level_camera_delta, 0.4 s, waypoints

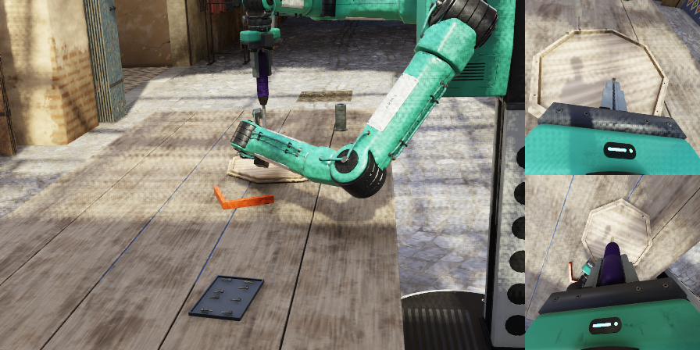R -17 309 1914, 0 100 0, 81 0 58, 33. L 12 544 1812, 35 53 77, 91 0 -41, 2. Base. Camera 589, -2 31 95, 100 5 0

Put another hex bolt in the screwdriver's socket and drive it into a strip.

R519495424500500500490 L498476496536500484498 B500500500
